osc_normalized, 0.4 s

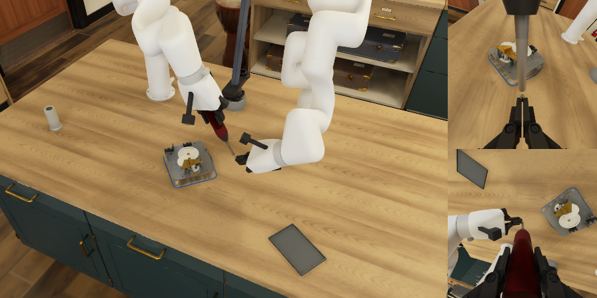R 458 131 1064, -23 25 -94, 0 -97 -26, 36. L 403 211 871, -9 -81 -58, -97 -7 25, 2. Camera 1240 533 1739, -67 -31 -68, -43 90 0

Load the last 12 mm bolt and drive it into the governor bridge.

[0.000, 0.000, -0.008, 0.000, 0.000, 0.000, 0.54, -0.001, -0.004, -0.003, 0.000, 0.000, 0.000, 0.99]
